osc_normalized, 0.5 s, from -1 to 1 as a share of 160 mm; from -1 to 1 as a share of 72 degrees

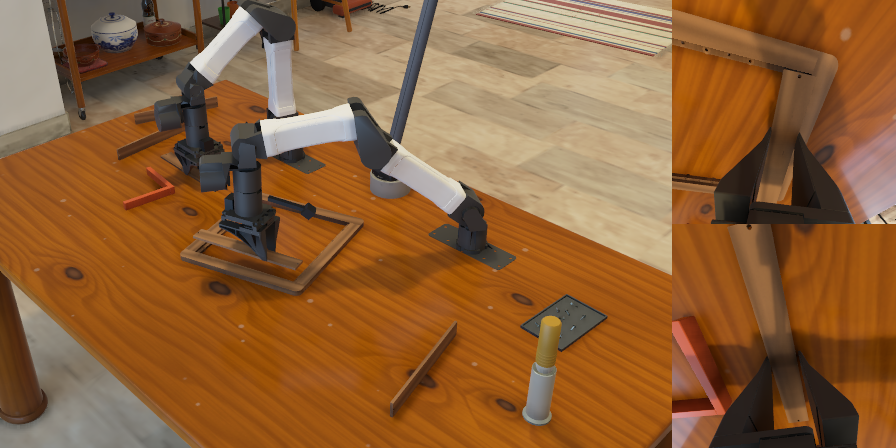R 294 -421 12, 0 0 -100, -100 4 0, 37. L 441 62 54, 3 -2 -100, 94 35 2, 31. Camera 1321 1198 1026, -58 -61 -54, -72 69 -2

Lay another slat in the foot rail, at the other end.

[0.003, -0.002, 0.000, 0.000, 0.000, 0.000, 0.44, -0.027, -0.049, -0.122, 0.013, 0.018, -0.019, 0.44]
